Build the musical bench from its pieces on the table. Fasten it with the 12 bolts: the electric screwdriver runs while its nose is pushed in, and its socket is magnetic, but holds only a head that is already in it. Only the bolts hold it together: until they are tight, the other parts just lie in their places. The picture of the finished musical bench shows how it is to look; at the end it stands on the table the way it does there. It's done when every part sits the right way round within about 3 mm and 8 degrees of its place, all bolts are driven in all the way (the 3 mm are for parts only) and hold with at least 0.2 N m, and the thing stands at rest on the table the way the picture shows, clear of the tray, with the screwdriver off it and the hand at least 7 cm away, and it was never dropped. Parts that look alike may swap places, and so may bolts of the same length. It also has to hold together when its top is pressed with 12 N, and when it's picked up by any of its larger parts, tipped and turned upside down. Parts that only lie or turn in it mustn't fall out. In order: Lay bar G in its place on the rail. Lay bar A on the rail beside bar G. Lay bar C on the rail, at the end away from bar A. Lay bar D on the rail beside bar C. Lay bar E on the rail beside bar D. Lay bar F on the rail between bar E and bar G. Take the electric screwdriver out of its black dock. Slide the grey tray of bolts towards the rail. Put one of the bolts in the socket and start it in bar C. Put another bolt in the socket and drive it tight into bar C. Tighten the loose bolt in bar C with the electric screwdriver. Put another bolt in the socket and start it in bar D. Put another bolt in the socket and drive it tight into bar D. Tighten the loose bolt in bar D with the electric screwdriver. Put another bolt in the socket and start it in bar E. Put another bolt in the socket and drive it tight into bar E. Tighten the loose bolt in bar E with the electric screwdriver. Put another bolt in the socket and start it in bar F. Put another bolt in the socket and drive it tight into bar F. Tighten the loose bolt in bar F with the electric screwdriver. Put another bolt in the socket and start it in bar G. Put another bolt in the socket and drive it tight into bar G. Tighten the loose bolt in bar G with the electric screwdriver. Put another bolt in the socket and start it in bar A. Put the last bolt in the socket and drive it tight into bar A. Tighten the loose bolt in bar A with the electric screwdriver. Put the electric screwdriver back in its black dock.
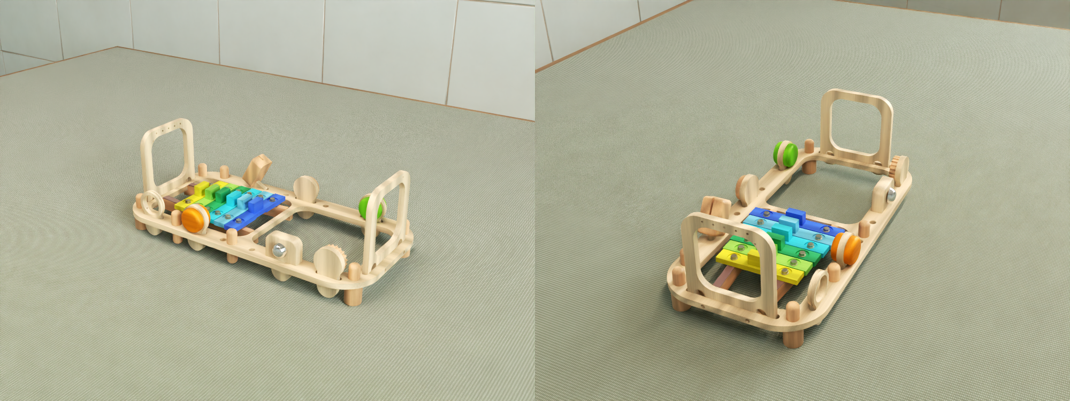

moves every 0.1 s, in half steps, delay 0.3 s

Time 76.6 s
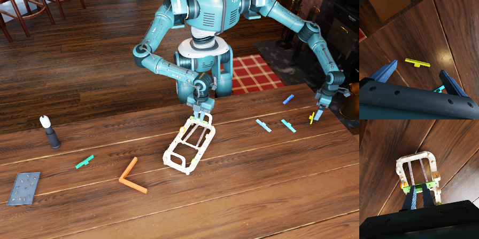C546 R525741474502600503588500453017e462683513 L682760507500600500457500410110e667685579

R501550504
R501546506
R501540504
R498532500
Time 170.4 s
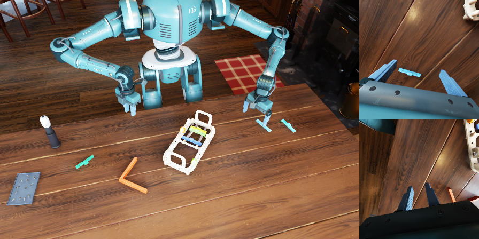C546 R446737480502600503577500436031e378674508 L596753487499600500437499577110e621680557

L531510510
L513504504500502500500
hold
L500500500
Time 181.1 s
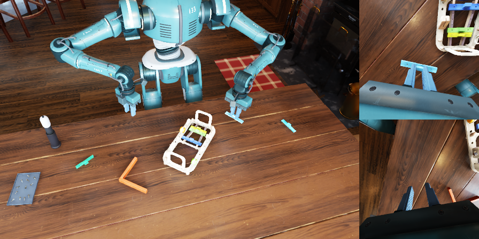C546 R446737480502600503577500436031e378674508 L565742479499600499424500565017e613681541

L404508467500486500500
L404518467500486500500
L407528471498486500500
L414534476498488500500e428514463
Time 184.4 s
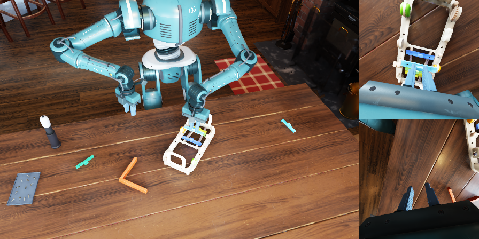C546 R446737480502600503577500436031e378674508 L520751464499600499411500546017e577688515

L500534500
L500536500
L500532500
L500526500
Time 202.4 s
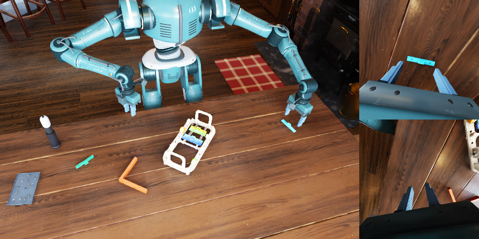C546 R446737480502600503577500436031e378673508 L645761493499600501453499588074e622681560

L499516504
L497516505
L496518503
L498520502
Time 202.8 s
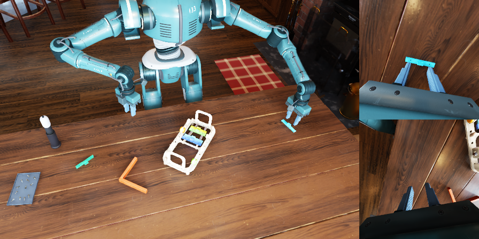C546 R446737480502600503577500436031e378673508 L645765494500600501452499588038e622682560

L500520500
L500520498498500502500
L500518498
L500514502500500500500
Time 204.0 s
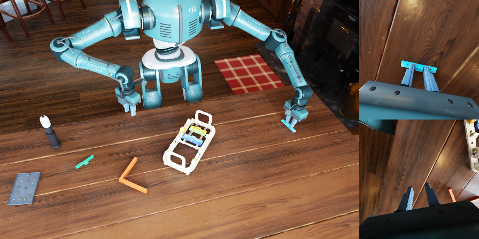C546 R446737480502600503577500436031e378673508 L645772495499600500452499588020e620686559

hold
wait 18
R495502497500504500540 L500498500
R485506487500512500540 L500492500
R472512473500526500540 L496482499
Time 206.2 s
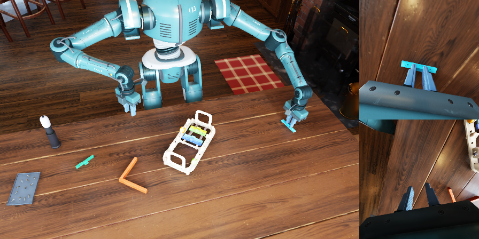C546 R446737480502600503577500436031e378673508 L645772494499600500452499588017e620686559

R458518459500542500540 L487470498500498500500
R443524446500556500540 L475462495500496500500
R430528432500566500540 L456456492500494500500e513474516
R422530421500574500540 L437456488500492500500
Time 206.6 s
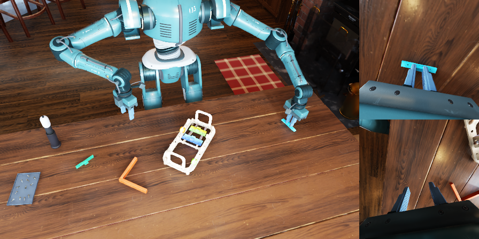C546 R442739476502600502568500427054e377673509 L644770494499600500452500588017e620685559

R421530419498576500534 L417460483500488500500
R424530421498576500500 L407466481500486502500
R424532423498576500500 L400470478500486502500
R420532424500576500500 L400472478500486502500
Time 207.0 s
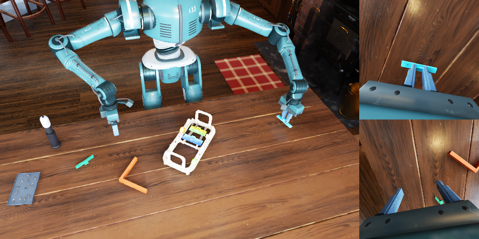C546 R428745462503600502525501403090e376672511 L634761492500600500448500585017e623680563

R420532424500576500500 L398472477500486500500
R423530427498572502500 L396472479500486500500e490498467
R432528434498564502500 L396472479500486500500
R447522445498552500500 L399472481500486502500
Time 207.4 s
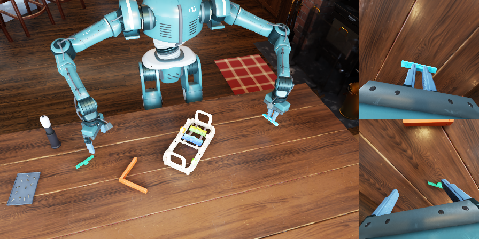C546 R412752445504600500470501405110e378675509 L613755488499600499439500579017e623680561

R464516462498536500500 L398472479500486502500
R479508477498520502500 L400470478500486500500
R492504489 L398470479500486500500
R499502496500502500500 L398470479500486500500e466500439
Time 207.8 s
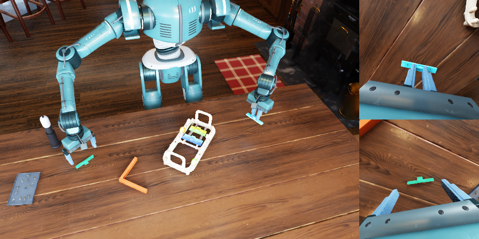C546 R399757432503600498432501426110e384680503 L591749483499600499431500572017e620680554

R502500500e498494498 L396474479500486502500
L396478479502486502500
R500498500 L396484477500486502500
L396494477500486500500
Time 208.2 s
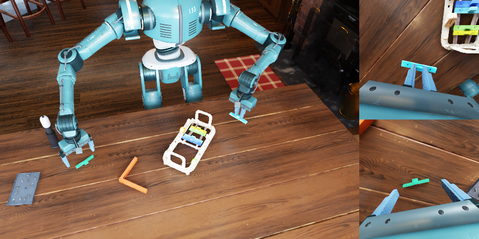C546 R398758430502600498428500431110e386682501 L570742478500600499424501565017e614681543

L396502479500486500500
L398514479500486500500
L400526478498486500500
L409534481498488500500e430516463
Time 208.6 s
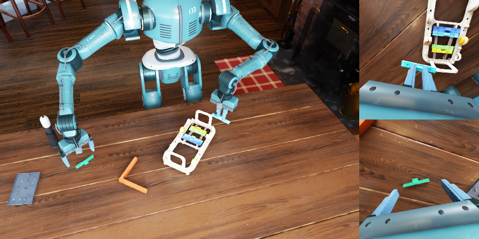C546 R398758430502600498428500431110e386681500 L548740474499600500418500557017e603683529

L426536486498490500500
L447534490500492500500
L466528492
L481518496
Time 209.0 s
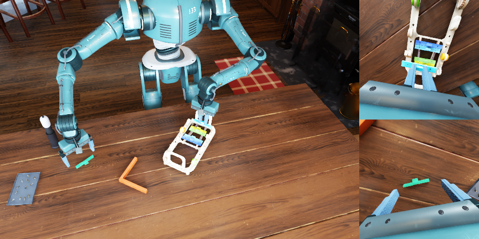C546 R398758430502600498428500431110e386681500 L528745469500600499413500549017e587687519

hold
hold
hold
L500500500500498500500
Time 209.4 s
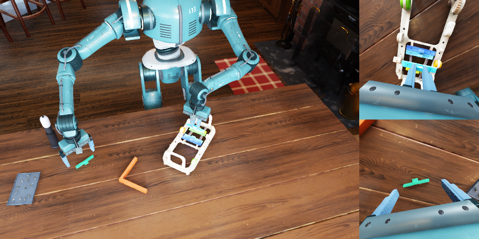C546 R398758430502600498428500431110e386681500 L522750468500600500411500546017e579689517

hold
hold
hold
hold
hold
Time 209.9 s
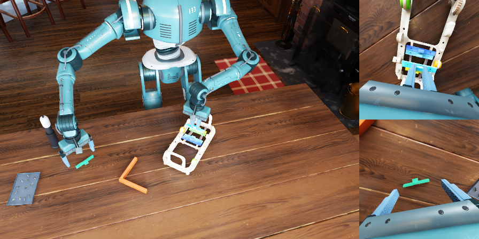C546 R398758430502600498428500431110e386681500 L522750468500600500411500546017e579689517

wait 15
L502504500
L502508498
L502518498
L502526498
L502534500
L502536500
L500534502
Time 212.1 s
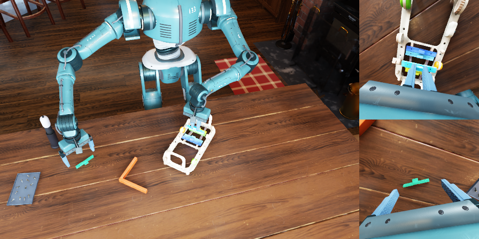C546 R398758430502600498428500431110e386681500 L522753468500600500411500546017e579690517

L500528502
L500522500
L500516498
L498510500
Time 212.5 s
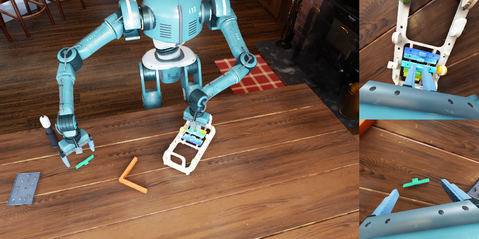C546 R398758430502600498428500431110e386681500 L522760468500600500411500546017e578693518

L500506500
L500504500
hold
hold
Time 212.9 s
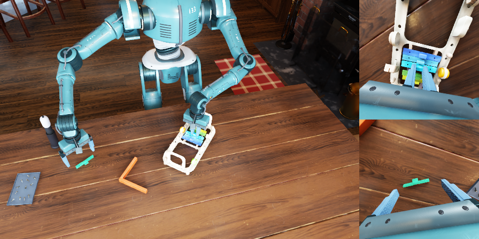C546 R398758430502600498428500431110e386681500 L522763468500600500411500546017e577695518

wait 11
L500504500
L500506500
L500508500
L500508498
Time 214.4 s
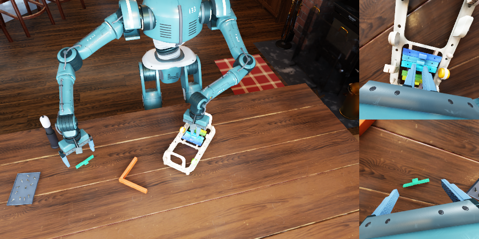C546 R398758430502600498428500431110e386681500 L522764468500600500411500546017e577695519

L500508498
L500500500
hold
L500500500
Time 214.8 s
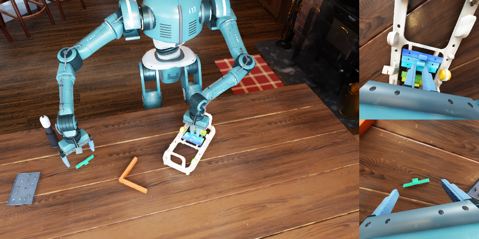C546 R398758430502600498428500431110e386681500 L522765467500600500411500546017e576696519

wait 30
L498498502
hold
L500500502
hold
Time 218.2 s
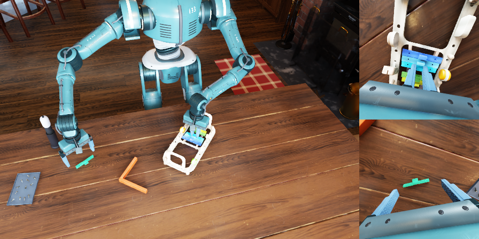C546 R398758430502600498428500431110e386681500 L522765467500600500411500546017e576696519

L500502500
hold
hold
hold
hold
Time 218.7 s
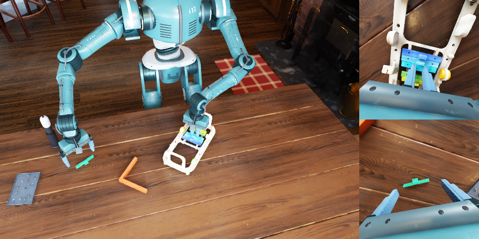C546 R398758430502600498428500431110e386681500 L522765468500600500411500546017e577696519

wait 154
R500504500 L500500500500500500514
R503510504
R503518507
R504528509500498500500
R506534511
R506536511500498500500 L502496500
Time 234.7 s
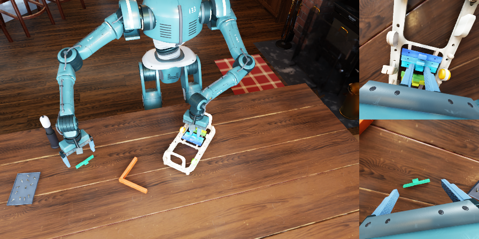C546 R398759431502600498428500431110e386681500 L522765468500600500411500546030e577696519

R504534509 L502490500
R502530508500498500500 L502482500
R501522504 L500472500498502500505
R500516500 L500458502
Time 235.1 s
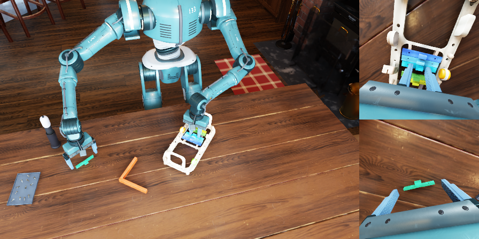C546 R399766433502600498429500430110e386683501 L522764468500600500411500546031e577696519

R500512498500500500460 L505444505496504503500
R500508498500500500460 L514436508493510505500
R500504500500500500460 L527432513484520511500
R500500500500500500460 L543434522477532517500
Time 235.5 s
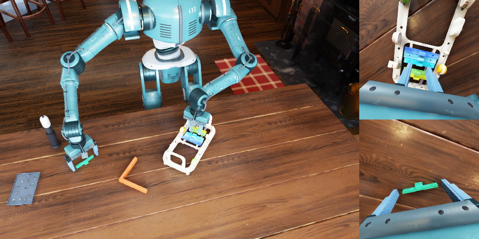C546 R399771433502600498429500429109e388686501 L522757468499600498412500547036e579694518

R500500500500500500460 L557438530470542524500
R500500500500500500490 L564442537466548533500
R500498500498500500490 L569444544467554539500e620480628
R500492500498500500490 L571444550469556542500
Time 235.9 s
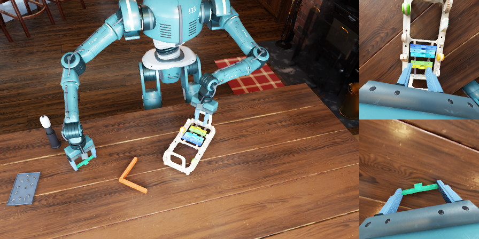C546 R399772433502600498429500429088e388686500 L529743471489598486421500561036e592689524

R500484502 L568444546474552544500
R502474502 L561450541479544541500
R511466502500498498500 L547458532486536533500
R524462508497494496500 L531472523490526524500
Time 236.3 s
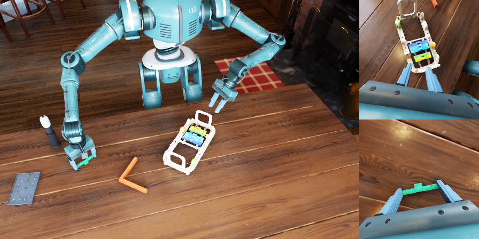C546 R399771433502600497430500429087e388686501 L542731481455585475450499587036e616685549

R541464514495490493500 L519484513494516513500
R563472523492486489500 L509494506499506506500
R583480531491482487500
R599484536489478486500
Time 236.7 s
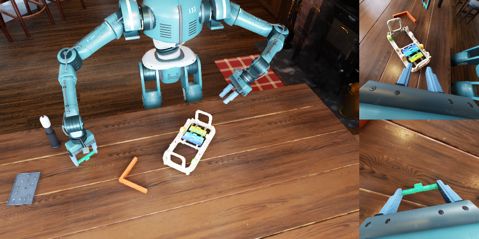C546 R403763435504600496431500427087e384683503 L551722488432571480472500596036e623682566

R605484537489476484500
R605482537490474481500e493492505
R605478537490474481500
R605474537492474481500
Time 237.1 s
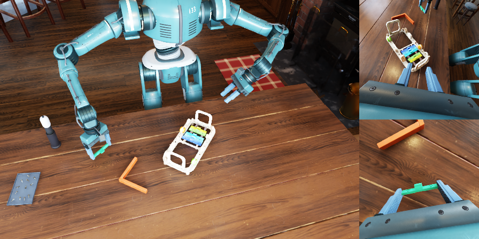C546 R421759441514598489442499418087e380680507 L552722488431570481473500596036e624682567

R607474537493474483500
R606472535495474483500
R608472534494474481500
R609472538494474481500
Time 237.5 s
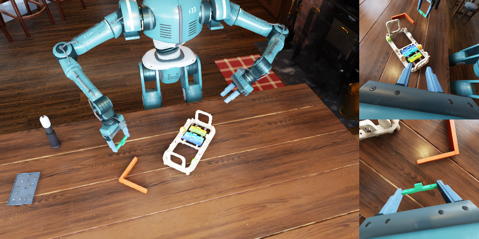C546 R443754449529595487459500409087e379679508 L552722488431570481473500596036e624683567

R608472541497474482500
R606472541497474482500e528514474 L500502500
R603472539496474480500 L496502499
R603476537498474480500 L489504498
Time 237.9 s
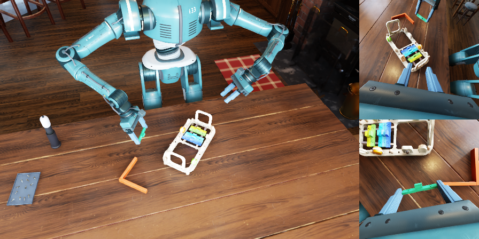C546 R465748458543590490477500403087e382682505 L552722488431570481473500596036e624682567

R603476539500474480500 L478506494
R606474541501474482500 L466508490
R606474543501474482500 L455510486
R606476543503474481500 L448512485
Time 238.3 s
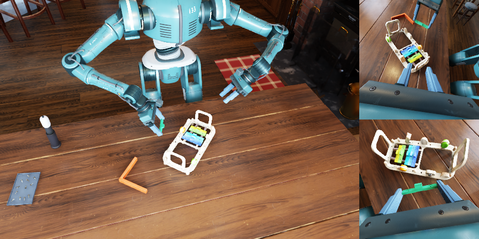C546 R487743466556583498496501400087e389686500 L550722488431570481473500596036e623683566

R600478542503476481500 L444514484
R586480536503480483500 L444512484e480512459
R567484530502484487500 L446510486
R547488522502488491500e534506485 L451512487
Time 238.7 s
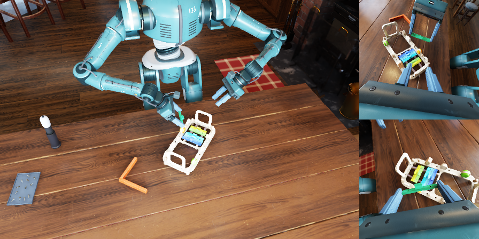C546 R509737475566575511515501401087e401693493 L540725485431570481473500596036e621686560

R527494513501492494500 L461512489
R511498504 L474508493
R502500502 L485504497
hold
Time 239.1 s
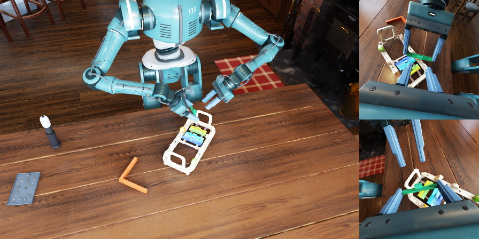C546 R521734481570569519526501403087e411697489 L529727482431570481473500596036e616689552

hold
L500500500
hold
hold
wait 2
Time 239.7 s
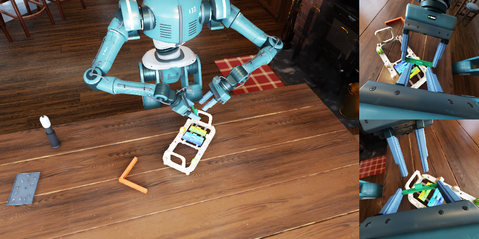C546 R522734481570568520526501404087e412697489 L527728481431570481473500596036e614690550

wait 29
L498502500
L494506499
L487512498
L481518496
L478522494
L479522496
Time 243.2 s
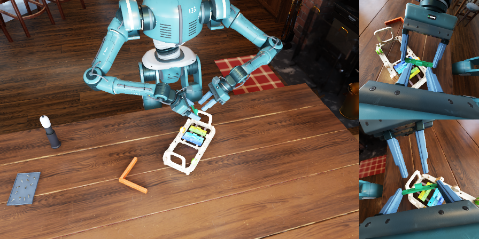C546 R522734481570568520526501404087e412697489 L526729481431570481473500596036e614691550

L483518497
L489514498
L493508497
hold
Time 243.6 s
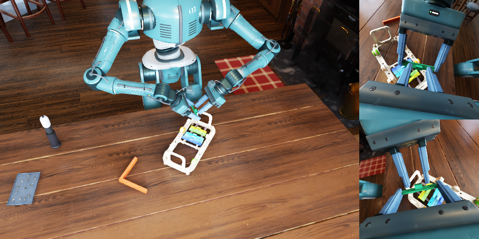C546 R522734481570568520526501404087e412697489 L521733480431570481473500596036e611693547

hold
L500500500500500500464
hold
hold
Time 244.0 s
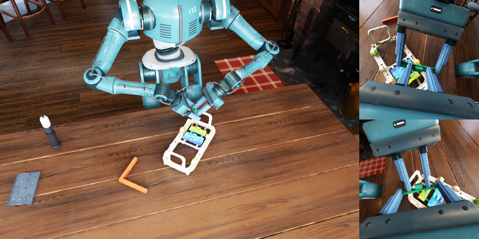C546 R522734481570568520526501404087e412697489 L520735480431570481473500596036e610694546

hold
hold
hold
hold
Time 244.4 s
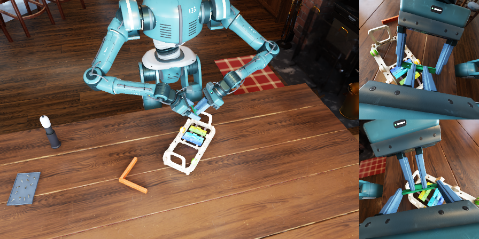C546 R522734481570568520526501404087e412697489 L520735479431570481473500596017e610694546

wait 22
R500500498500500500522
hold
R500500500
L500500500
hold
hold
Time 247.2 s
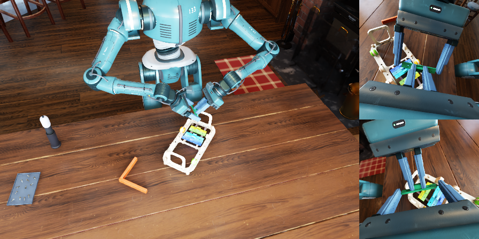C546 R522734481570568520526501404100e412697489 L520735480431570481473500596017e610694546

hold
R498498500 L500502498500498498500
R494494499 L501502496501494494500
R485486495 L502506491507484484500
R476478492 L503514485511470471500
R464476495499500504500 L504522479521454459500
